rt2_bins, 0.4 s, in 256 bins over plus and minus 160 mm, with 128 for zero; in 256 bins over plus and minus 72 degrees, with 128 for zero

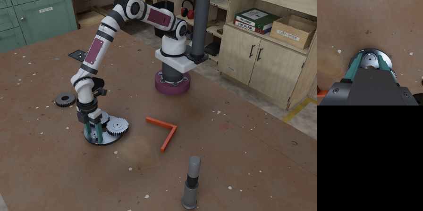R 465 70 26, 0 0 -100, 25 -97 0, 47. Camera 737 746 758, -50 -57 -65, -75 66 0

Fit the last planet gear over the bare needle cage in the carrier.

0 128 128 146 128 128 128 105
